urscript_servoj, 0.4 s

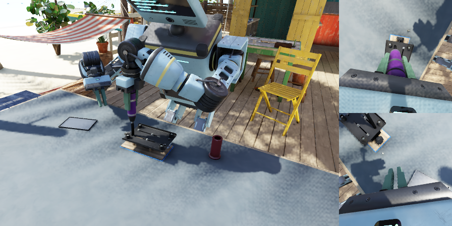R joints 59 39 -12 132 71 -102 173, 446 -203 121, 28 47 -84, 86 -51 0, 11. L joints 111 8 -60 89 79 -115 -14, 501 0 191, 0 -5 -100, -100 0 0, 33. Torso joints 337. Base. Camera 1107 476 566, -78 -40 -47, -47 88 4
servoj([1.0274, 0.6800, -0.2117, 2.2964, 1.2358, -1.7799, 3.0120]) # right
rq_move(230) # right
servoj([1.9416, 0.1333, -1.0523, 1.5572, 1.3734, -2.0029, -0.2413]) # left
rq_move(178) # left
set_torso([0.337])
set_base([0.000, 0.000, 0.0000])

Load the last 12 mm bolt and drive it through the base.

servoj([1.0295, 0.6797, -0.2124, 2.2943, 1.2361, -1.7804, 3.0110]) # right
servoj([1.9295, 0.1302, -1.0497, 1.5545, 1.3594, -2.0054, -0.2471]) # left
rq_move(254) # left
set_base([0.000, 0.000, -0.0004])
